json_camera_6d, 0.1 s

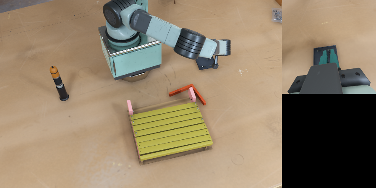R 353 -241 1666, -12 -12 99, 98 -19 9, 12. Camera 1219, -5 -62 -78
{"arm": {"position": [0.353, -0.241, 1.666], "rotation": [-0.180, -0.974, -0.139, 0.976, -0.194, 0.095], "gripper": 0.012}}

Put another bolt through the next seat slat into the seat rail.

{"arm": {"position": [0.355, -0.235, 1.669], "rotation": [-0.173, -0.963, -0.205, 0.976, -0.195, 0.093], "gripper": 0.012}}
